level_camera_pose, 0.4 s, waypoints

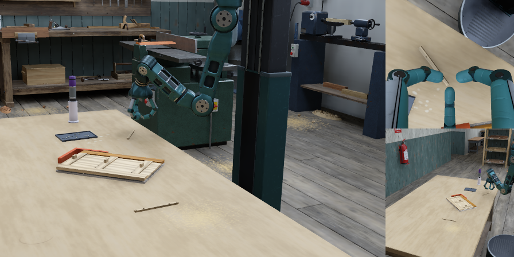R -202 519 2084, 0 100 0, 44 0 -90, 26, tips 0 -22 136, 18 11 136, -19 11 137. Base. Camera 593, 1 26 97, 100 -3 0
R450630771500600500544500410026t500500500i500500500m500500500 B500500500

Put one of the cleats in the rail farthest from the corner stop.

R439646779500600500544500410026t500501500m501499500
